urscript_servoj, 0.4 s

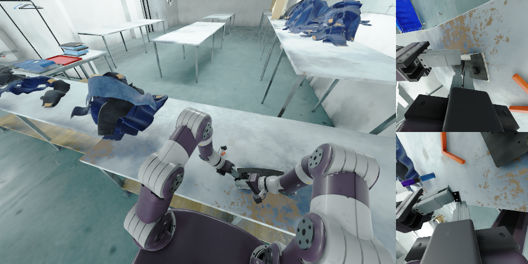R joints 11 17 47 107 79 47 -74, 363 -86 152, 12 71 -69, -18 -67 -72, 0. L joints -15 35 23 109 98 45 83, 404 -66 162, 6 -75 -66, 37 63 -68, 7. Torso joints 717. Base. Camera 20 24 835, 67 22 -71, 31 -95 0
servoj([0.1973, 0.2948, 0.8250, 1.8634, 1.3869, 0.8205, -1.2873]) # right
rq_move(255) # right
servoj([-0.2602, 0.6126, 0.3936, 1.9037, 1.7054, 0.7919, 1.4421]) # left
rq_move(235) # left
set_torso([0.717])
set_base([0.000, 0.000, 0.0000])

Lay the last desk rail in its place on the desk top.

servoj([0.1914, 0.2971, 0.8167, 1.8601, 1.3736, 0.8021, -1.2768]) # right
servoj([-0.1093, 0.5347, 0.4091, 1.9631, 1.5269, 0.7671, 1.2725]) # left
rq_move(207) # left
set_base([0.000, 0.000, -0.0001])
